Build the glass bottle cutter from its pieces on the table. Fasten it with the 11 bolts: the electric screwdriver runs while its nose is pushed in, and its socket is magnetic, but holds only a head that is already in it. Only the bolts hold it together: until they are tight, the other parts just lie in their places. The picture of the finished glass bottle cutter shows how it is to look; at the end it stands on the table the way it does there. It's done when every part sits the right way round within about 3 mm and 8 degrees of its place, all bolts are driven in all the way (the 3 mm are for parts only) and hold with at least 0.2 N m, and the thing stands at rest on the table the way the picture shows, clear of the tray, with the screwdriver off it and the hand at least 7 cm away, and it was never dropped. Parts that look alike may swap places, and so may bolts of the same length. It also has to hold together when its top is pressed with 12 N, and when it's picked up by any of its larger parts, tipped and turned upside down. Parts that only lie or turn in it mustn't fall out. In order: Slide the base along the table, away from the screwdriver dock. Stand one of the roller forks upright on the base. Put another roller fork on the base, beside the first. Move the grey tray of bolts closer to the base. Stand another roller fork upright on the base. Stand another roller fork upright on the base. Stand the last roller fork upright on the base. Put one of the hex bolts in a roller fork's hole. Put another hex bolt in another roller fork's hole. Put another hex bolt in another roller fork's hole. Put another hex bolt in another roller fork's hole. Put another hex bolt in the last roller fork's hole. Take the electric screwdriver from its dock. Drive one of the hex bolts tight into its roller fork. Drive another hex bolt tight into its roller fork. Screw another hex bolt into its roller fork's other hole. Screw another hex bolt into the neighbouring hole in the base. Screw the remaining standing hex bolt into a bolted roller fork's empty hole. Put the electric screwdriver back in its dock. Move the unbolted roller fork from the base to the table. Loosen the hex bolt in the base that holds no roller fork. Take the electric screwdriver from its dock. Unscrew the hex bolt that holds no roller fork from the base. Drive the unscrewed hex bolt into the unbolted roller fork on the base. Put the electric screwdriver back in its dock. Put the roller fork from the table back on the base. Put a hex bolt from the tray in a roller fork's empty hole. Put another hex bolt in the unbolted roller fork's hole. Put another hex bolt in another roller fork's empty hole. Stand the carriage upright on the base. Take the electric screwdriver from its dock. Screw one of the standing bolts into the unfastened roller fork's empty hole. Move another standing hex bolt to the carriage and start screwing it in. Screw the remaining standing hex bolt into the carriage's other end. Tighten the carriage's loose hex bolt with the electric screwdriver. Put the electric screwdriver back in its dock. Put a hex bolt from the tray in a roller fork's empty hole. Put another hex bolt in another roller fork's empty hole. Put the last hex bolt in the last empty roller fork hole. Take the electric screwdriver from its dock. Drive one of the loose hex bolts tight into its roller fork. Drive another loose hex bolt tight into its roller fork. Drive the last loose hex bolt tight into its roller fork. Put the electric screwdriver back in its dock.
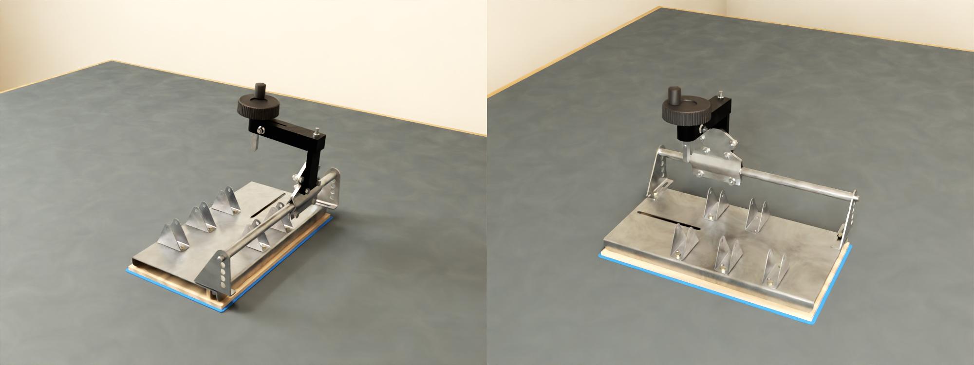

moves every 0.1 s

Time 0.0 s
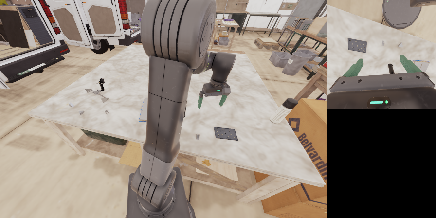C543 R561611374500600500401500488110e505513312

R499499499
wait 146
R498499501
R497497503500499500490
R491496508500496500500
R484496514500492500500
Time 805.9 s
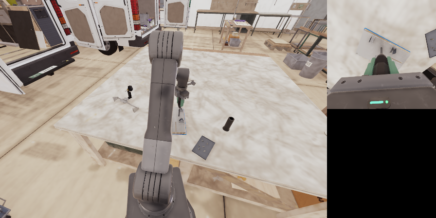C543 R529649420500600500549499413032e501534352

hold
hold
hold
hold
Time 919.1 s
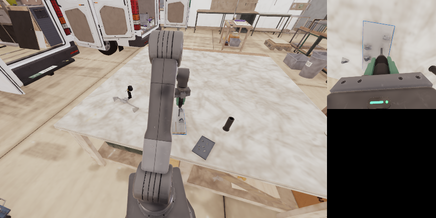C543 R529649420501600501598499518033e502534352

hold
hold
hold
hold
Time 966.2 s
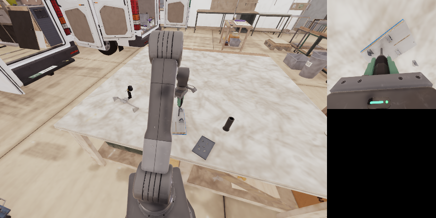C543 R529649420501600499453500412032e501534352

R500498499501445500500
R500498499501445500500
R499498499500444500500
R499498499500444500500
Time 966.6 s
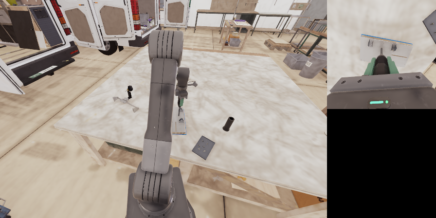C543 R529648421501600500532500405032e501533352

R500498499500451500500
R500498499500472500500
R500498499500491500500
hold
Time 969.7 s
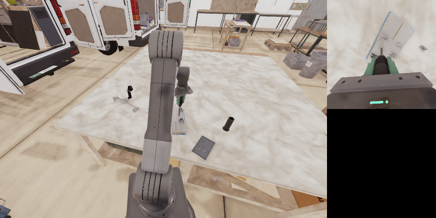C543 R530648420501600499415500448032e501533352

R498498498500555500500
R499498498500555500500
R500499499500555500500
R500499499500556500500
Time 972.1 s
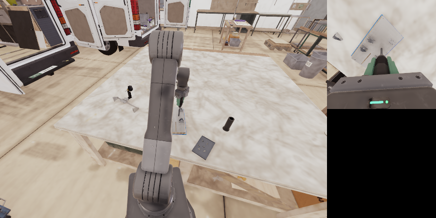C543 R529649420500600500572500569032e502534352

R499498499501445500500
R500498499501445500500
R501498498500445500500
R500499498500445500500
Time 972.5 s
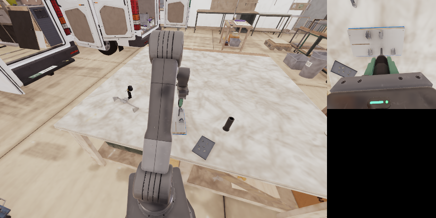C543 R529649420499600500489500599032e502534352

R500499499500444500500
R499498499500444500500
R499498499500445500500
R499498499500445500500
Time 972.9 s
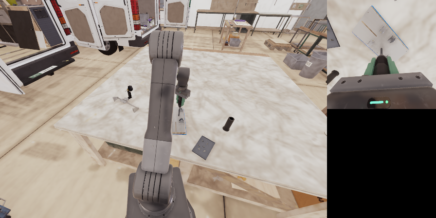C543 R529649420500600499426500568032e502534352

R500498499500444500500
R500498499500444500500
R501498499500445500500
R500498499500445500500
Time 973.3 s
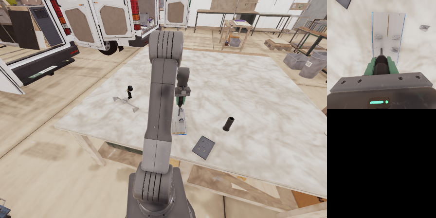C543 R529648420501600499402500482032e502534352

R500498499500445500500
R499498499500445500500
R500498500501444500500
R500498500501444500500
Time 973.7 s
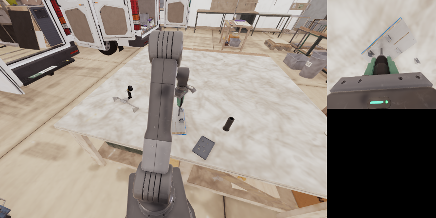C543 R530648420501600499446500416032e501534352

R500499499500445500500
R499499499500445500500
R499498500500444500500
R499498500501444500500
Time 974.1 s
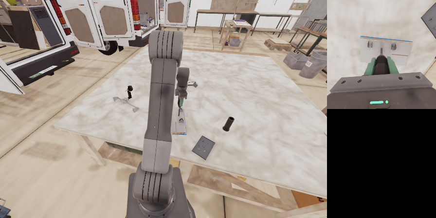C543 R529649421501600500524500403032e501534352

R498498499501446500500
R499498498500463500500
R499498499
R500498499500497500500
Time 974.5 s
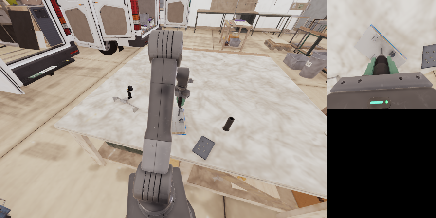C543 R529648421501600501570500429032e501533352

R499498499
hold
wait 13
R499497498
R499496498500510500500
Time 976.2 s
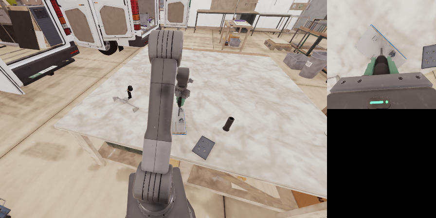C543 R529648421501600501571500429032e501533351

R500496499500531500500
R500498500500548500500
R500498499500555500500
R500498499500555500500
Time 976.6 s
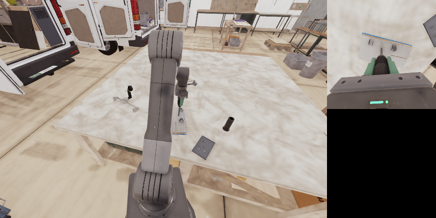C543 R529648420501600500518500402032e501533351

R500497499500555500500
R499498499500555500500
R499498499500556500500
R499499499500556500500
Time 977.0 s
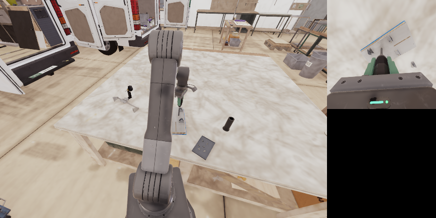C543 R529648420501600500440500420032e501533352

R500499499500555500500
R500499498500555500500
R500498499500555500500
R499498499500556500500
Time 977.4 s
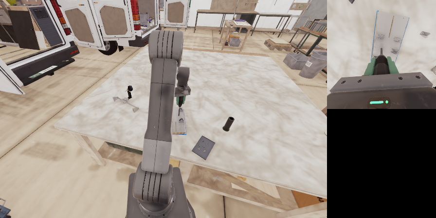C543 R529648420501600499401500488032e502534352

R499498499500556500500
R499498499500555500500
R499498499500555500500
R499498499500555500500
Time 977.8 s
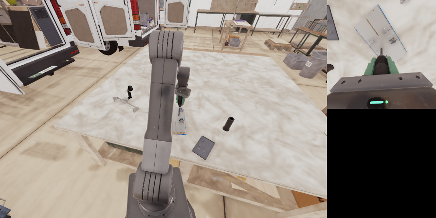C543 R529648420500600499417500556032e502534352

R500498498500556500500
R500498498500556500500
R500498499500555499500
R499498500500555499500
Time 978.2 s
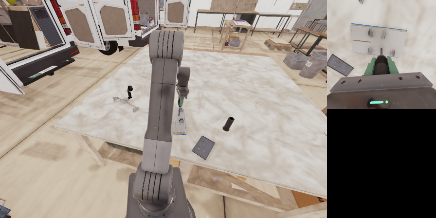C543 R529648420499600499495501600032e502533352

R499498500501555500500
R499498499501556500500
R500498499500556500500
R499499500500555500500
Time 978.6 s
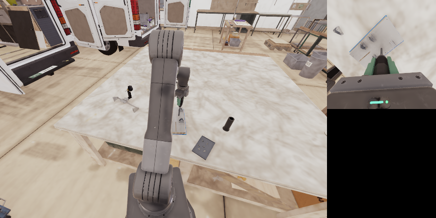C543 R529648420499600500570500571032e502533351

R499499500500555500500
R499499499500545499500
R499500498500524499500
hold
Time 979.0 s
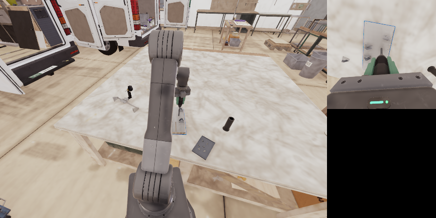C543 R529648420500600500598500520032e501533352

R499500498
R500500498500490500500
R500499499500469500500
R499499499500452500500
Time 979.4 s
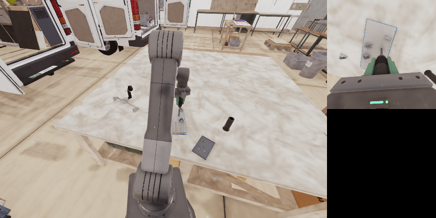C543 R529649420500600501596499529032e501533352

R499498499500445500500
R499498499500444501500
R500498499500445501500
R500499499500445500500
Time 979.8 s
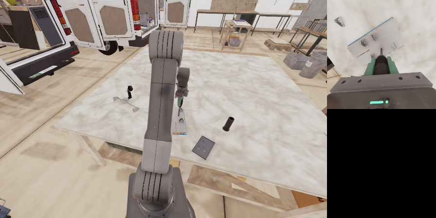C543 R529649420499600500537500593032e502534352

R500499499500445500500
R500499499500445500500
R500499499500444500500
R499499499500444500500
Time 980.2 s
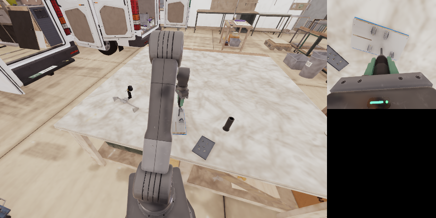C543 R529649420500600499457501590032e502534352

R499499499500445500500
R499499499501445500500
R500499499501444500500
R500499499500444500500
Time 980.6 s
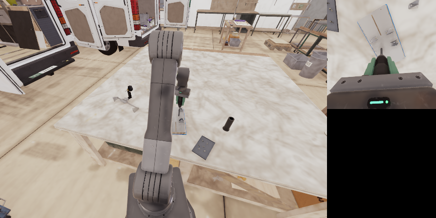C543 R529649420501600499405501531032e501534352

R499498499500445500500
R499498499500445501500
R500498499500445501500
R500498500500445500500
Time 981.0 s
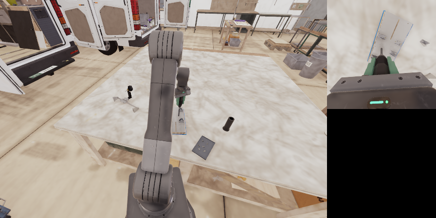C543 R529649420501600499408500461032e502534352

R500499500500444500500
R499499499500444500500
R500499499501445500500
R500499499501445500500
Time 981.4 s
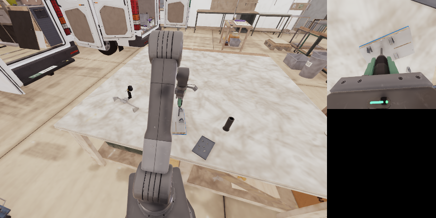C543 R529649420501600500476500403032e501534352

R500499499500444500500
R499499499500444500500
R499499500500445500500
R499499500500455500500
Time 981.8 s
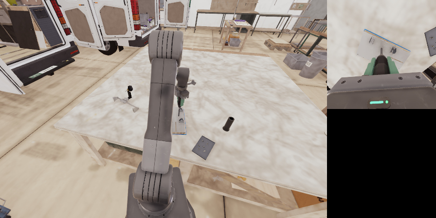C543 R529649420501600500546500411032e501534352

R499499499500476500500
hold
hold
hold
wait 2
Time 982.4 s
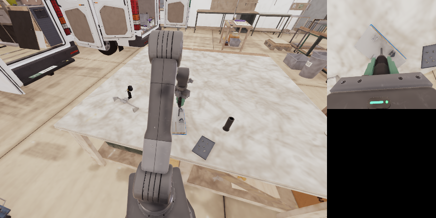C543 R529649421501600500571499429032e501534352

hold
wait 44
R500498500
R500497500501505500500
R499498500501525500500
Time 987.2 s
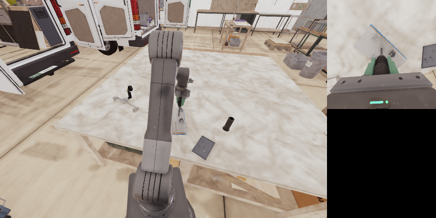C543 R529649421501600500569500427032e501534352

R499498499500545500500
R499498499500553500500
R500498499500554500500
R500498499500555500500
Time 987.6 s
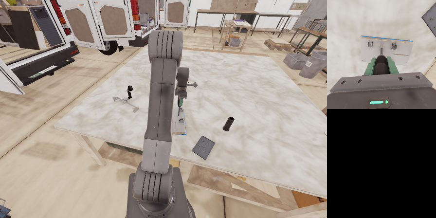C543 R529648421501600500504500400032e501534352

R500498499500556500500
R500498499500555499500
R500498498500555499500
R500498498500555500500
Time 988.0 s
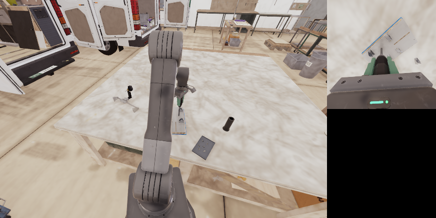C543 R529648421502600499430501429032e501534352

R500498498500556500500
R500498499500556500500
R499498499500555500500
R499498499500555500500
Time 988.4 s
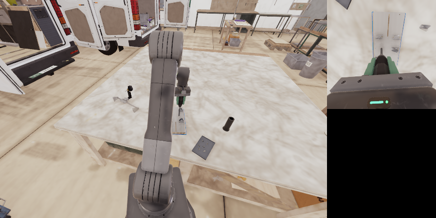C543 R530648420501600499400501493032e502534352

R499498499500555500500
R499498499500556500500
R498498499500556500500
R498499499501555499500
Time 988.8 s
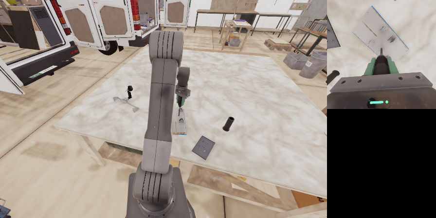C543 R529648420500600498434501575032e502534352

R498499499501555499500
R499498499500555500500
R500498499500556500500
R500498499500556500500
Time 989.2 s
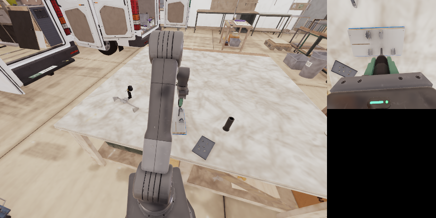C543 R529648420500600499510501600032e502534352

R499498499500555500500
R499498500500555500500
R500498500500555499500
R500498500500556499500
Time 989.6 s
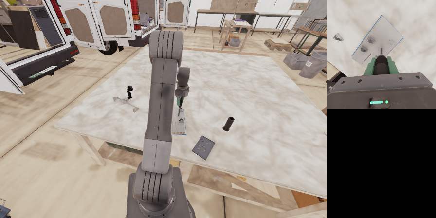C543 R529648421499600500579501561032e502534352

R499498499501551499500
R499499499501530500500
R499500499500510500500
R500501499
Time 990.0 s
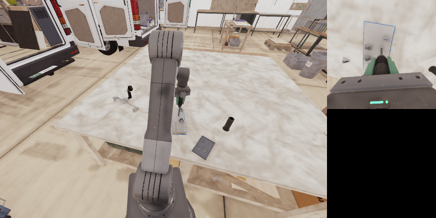C543 R529649421500600501598500518032e502534352

R500501499500495500500
R500501498500475500500
R499501498500455500500
R499501499500446500500
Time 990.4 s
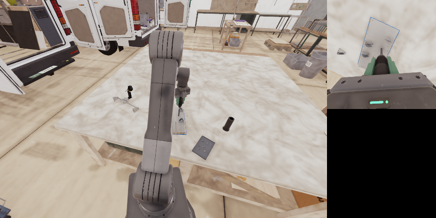C543 R529649421500600500591500541032e502534352

R500501499500444500500
R500501499500444500500
R500500499500444500500
R500500499500444500500
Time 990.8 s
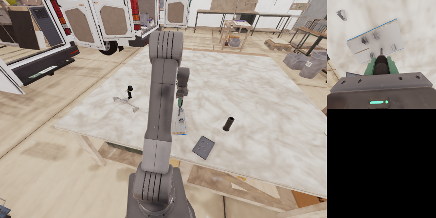C543 R529649421500600499524501597032e502534353

R500501499500444501500
R500500499500444501500
R500498499500444500500
R500498499501444500500
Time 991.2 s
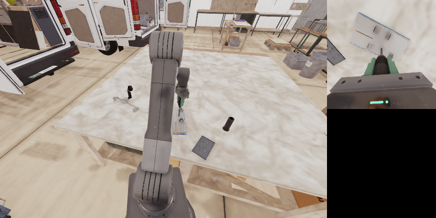C543 R529649420500600498445501583032e502534353

R500498498501445500500
R499498499500445500500
R499498500500445500500
R499498500500445500500
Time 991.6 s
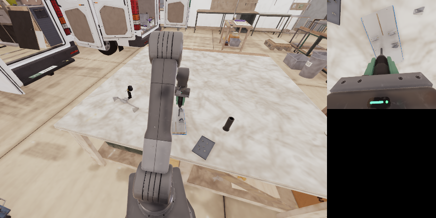C543 R529649420501600498401501517032e501534353

R500498499501444500500
R500498499501444501500
R500498499500445501500
R499498500500445500500
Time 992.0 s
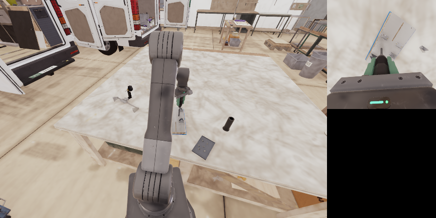C543 R530649420501600499420500440032e501534353

R499498500501444500500
R499498500501444500500
R499498500501445501500
R499498501501445501500
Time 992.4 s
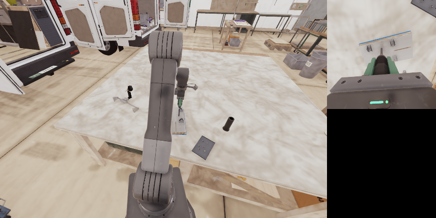C543 R529649421502600499490500401032e501534353

R499498501501445501500
R498498500501444501500
R498498500501449501500
R498498500501469501500
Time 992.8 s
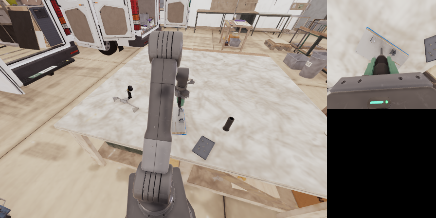C543 R529649421502600500564499423032e501534353

hold
hold
hold
hold
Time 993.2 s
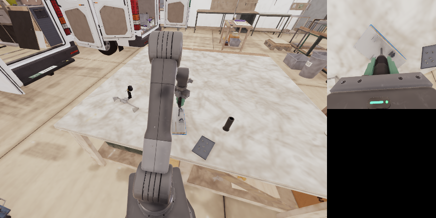C543 R529649421502600499571498430032e501534353

hold
hold
hold
hold
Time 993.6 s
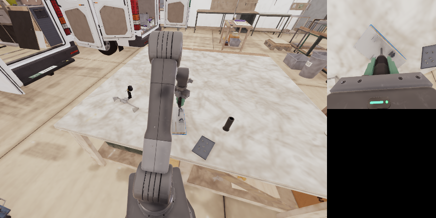C543 R529649421502600499571498430032e501534353

hold
hold
hold
hold
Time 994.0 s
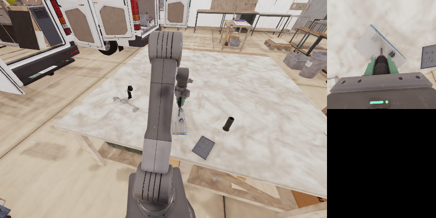C543 R529649421502600499571498430032e501534353

hold
hold
hold
hold
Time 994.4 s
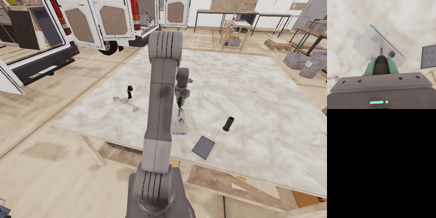C543 R529649421502600499571498430032e501534353

hold
hold
hold
hold
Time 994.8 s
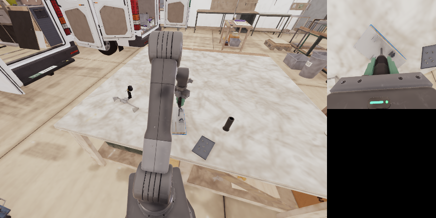C543 R529649421502600499571498430032e501534353

hold
hold
hold
hold
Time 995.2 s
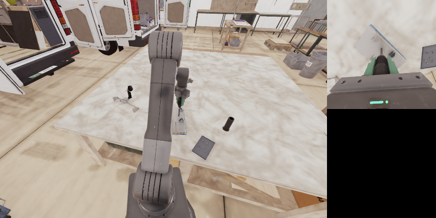C543 R529649421502600499571498430032e501534353

hold
hold
hold
hold
